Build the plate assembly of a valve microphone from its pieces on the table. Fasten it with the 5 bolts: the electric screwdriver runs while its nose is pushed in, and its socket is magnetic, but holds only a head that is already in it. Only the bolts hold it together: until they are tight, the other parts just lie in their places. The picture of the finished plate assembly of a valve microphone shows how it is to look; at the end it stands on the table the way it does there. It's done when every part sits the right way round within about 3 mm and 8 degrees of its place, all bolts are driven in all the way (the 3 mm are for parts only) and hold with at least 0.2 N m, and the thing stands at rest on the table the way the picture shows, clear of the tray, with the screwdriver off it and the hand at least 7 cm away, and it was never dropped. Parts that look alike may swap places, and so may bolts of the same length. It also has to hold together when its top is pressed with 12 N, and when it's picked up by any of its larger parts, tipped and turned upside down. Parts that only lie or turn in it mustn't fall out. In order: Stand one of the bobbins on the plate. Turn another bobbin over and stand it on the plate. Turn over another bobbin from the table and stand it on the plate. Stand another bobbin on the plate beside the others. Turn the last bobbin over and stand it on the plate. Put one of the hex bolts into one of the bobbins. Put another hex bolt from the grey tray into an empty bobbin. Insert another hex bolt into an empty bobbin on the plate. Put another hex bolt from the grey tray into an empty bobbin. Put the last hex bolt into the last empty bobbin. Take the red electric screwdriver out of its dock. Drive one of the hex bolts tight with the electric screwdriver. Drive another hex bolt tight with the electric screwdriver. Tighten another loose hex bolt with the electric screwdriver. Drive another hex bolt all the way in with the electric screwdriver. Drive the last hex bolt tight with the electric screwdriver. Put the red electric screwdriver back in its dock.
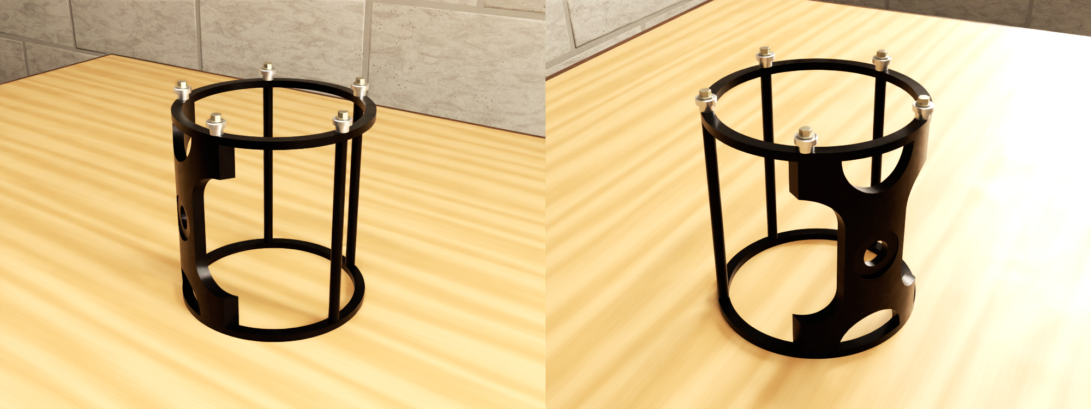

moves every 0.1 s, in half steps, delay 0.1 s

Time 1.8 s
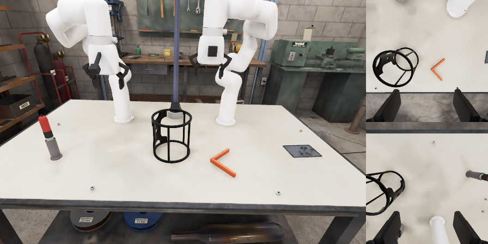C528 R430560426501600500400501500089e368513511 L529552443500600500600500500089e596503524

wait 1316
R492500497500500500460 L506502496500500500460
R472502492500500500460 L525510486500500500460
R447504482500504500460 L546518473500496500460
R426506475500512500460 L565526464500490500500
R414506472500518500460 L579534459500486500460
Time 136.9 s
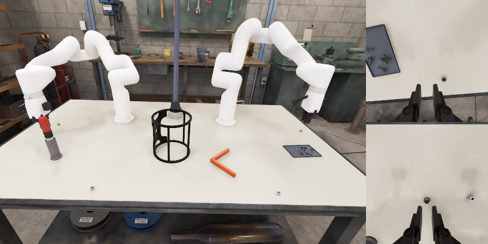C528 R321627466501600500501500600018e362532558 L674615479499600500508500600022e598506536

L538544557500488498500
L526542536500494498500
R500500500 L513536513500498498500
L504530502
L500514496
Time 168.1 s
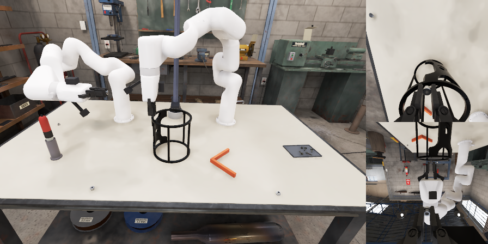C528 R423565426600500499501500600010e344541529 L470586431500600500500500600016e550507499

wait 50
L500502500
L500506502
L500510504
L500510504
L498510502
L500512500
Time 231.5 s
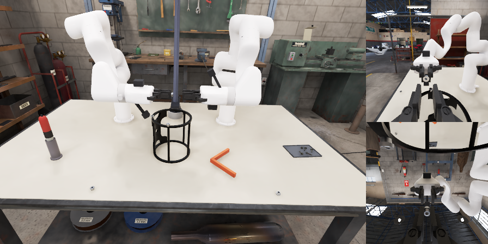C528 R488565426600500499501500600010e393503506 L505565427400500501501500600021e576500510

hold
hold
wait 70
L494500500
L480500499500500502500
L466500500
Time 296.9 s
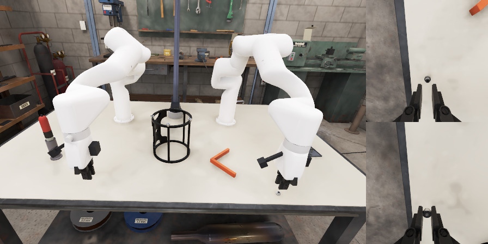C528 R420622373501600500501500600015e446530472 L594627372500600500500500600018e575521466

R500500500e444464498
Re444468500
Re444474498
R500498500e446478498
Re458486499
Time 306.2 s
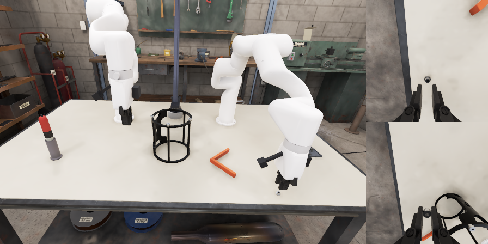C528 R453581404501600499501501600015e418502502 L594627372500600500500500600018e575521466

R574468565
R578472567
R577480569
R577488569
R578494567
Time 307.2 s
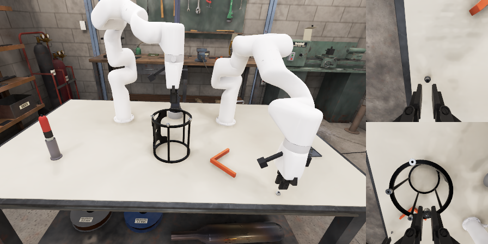C528 R495576441500600499501501600015e416501512 L594627372500600500500500600018e575521466

R549536547
R536540535
R519538517
R507536509
R502520500
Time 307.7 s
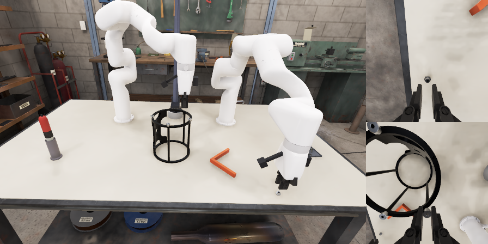C528 R505586451500600500501500600015e420501511 L594627372500600500500500600018e575521466

hold
hold
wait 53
R500502500
R502506500
R502510500
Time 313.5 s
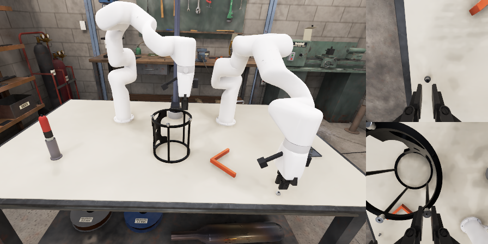C528 R505588450501600500501500600015e420501511 L594627372500600500500500600018e575521466

R500510502
R500510500
R500510500
hold
R500500500
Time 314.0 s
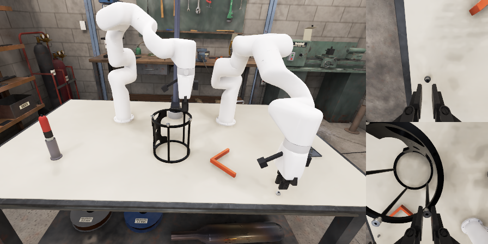C528 R505590451501600500501500600015e421501511 L594627372500600500500500600018e575521466

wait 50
L500502500
L502514500
L504528502
L504536502
L502532500
L500524500
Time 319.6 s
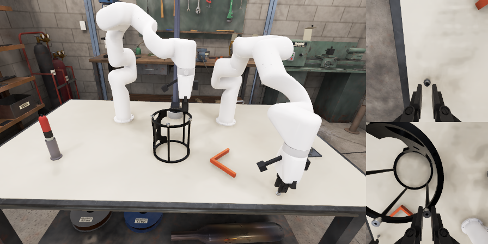C528 R505590450501600500501500600015e421501511 L594632372500600500500500600018e575523464

L500518500
L498510500
L498502500500500500500
hold
hold
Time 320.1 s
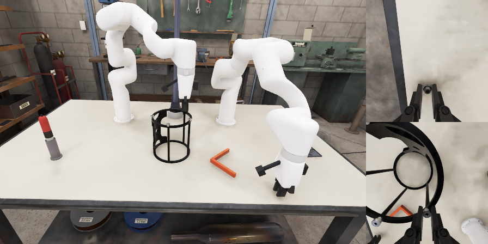C528 R505590450501600500501500600015e421501511 L594636372500600500500500600018e575525463

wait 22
L500500500500500500482
hold
hold
hold
hold
hold
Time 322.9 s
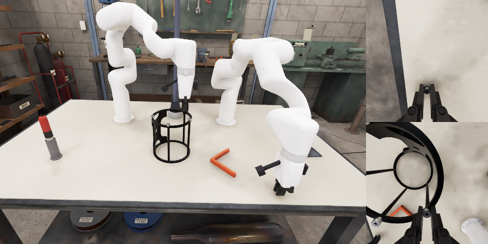C528 R505590450501600500501500600015e421501511 L594636372500600500500500600011e575525463

hold
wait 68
R498500500500500500514
R498500500500500500509
R500500500
hold
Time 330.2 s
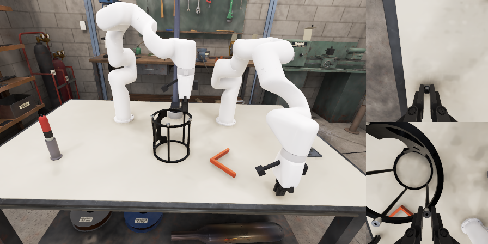C528 R505590450501600500501500600015e421501511 L594636372500600500500500600011e575525463

hold
hold
R500494500500500498497 L500492500
R498474500500500496500 L498470502500500502500
R494456498499500490500 L488446505500500506500
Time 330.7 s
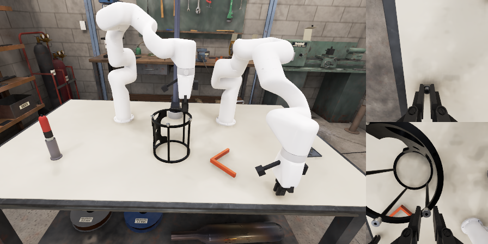C528 R505589451501600500501500600020e421501511 L594636372500600501500499600011e575525463

R487452489500500472500 L467436518501500514500
R477460480501500454500 L444438534502500522500
R472466474500502444500 L433436540500500528500
R471474478500500442500 L431438543500500534500
R470480476500500442500 L431442545501500538500
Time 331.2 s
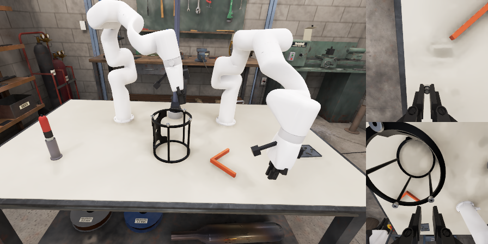C528 R501578447531595499501501600021e406500519 L584620378485599500500500600011e576515474

R472482474500500442500 L429446545501500540500
R474484476500500442500 L429448545501500540500
R472486476500500442500e441514490 L427450547501500542500
R472486476500500442500 L423448547501500544500
R472484476500500442500 L421448547501500544500
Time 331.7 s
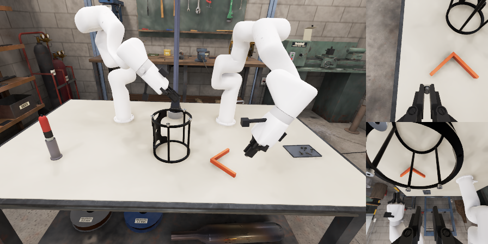C528 R494573440576565499501500600021e389503522 L564605391452588500500500600011e578507487

R472482476500500442500 L423448547501500544500
R470482474500500444500 L425450547501500544500
R466482472500500446500e490506463 L427452547501500544500
R464482469499500452500 L425450547501502544500
R460484467500500464500 L425448545501500544500
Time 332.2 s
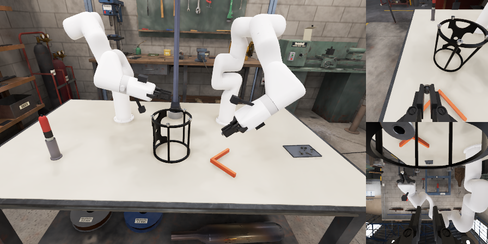C528 R486569434598518499501500600021e381506514 L543591403422562500500500600011e577503497

R462484471500500478500 L423450543501500544500
R468490474501500490500 L423452543499500542500
R477496482 L421450545499500540500
L419448543501500540500
L419448541502500536500
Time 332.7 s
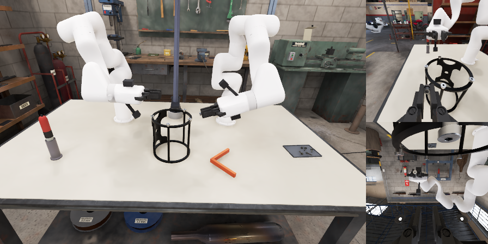C528 R477565426600499499501499600021e384505509 L522577416404528501501500600011e575501504

L417454538500500532500
L422462533498500526500
L436476526501500518500
L447482518501498512500
L457492507
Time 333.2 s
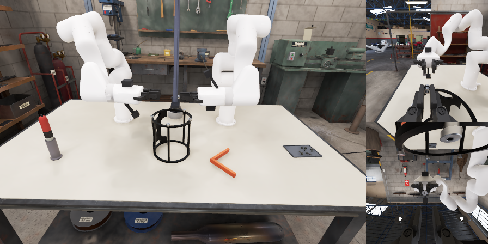C528 R476565426600499499501499600021e384505509 L501566425400502501501500600011e573501509

L466498504
L484500501500500500500
hold
hold
hold
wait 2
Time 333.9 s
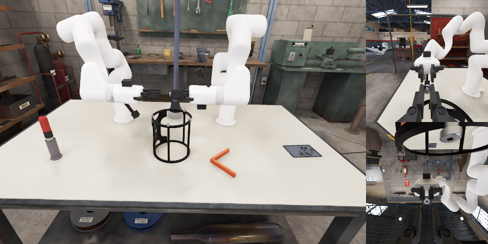C528 R476565426600499499501499600021e384505509 L494565426400500501501500600011e572501509

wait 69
R514500499
R530498498
R540498501
R538500501
R532500502e509500489
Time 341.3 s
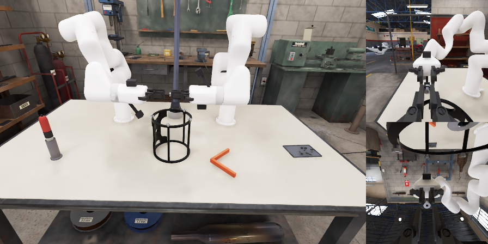C528 R482565426600499499501499600021e386505507 L494565426400500501501500600011e572501509

R522498500
R510498499
R506500502
hold
hold
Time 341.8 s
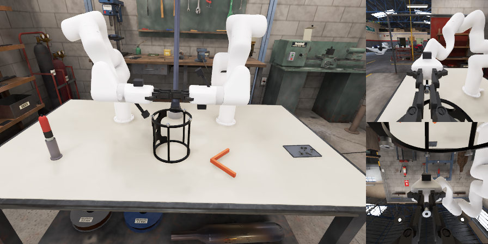C528 R487565426600499499501499600021e388504505 L494565426400500501501500600011e572501509

R500500500
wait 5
R500500500500500498479
hold
R500500500500500500500
hold
hold
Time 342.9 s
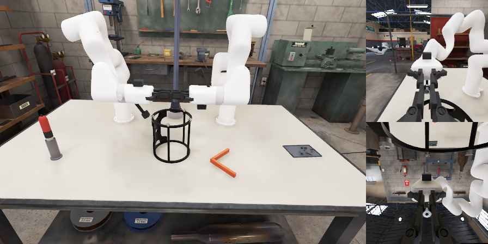C528 R487565426600499499501499600016e388504505 L494565426400500501501500600011e572501509

hold
hold
hold
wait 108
L500500500500500500514
L500500500500500500510
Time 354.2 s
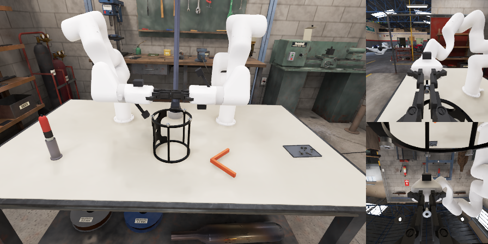C528 R487565426600499499501499600015e388504505 L494565426400500501501500600011e572501509

hold
hold
L500502500
R482500501500500502500 L516502501
R460500501500500504500 L540504501502500498500
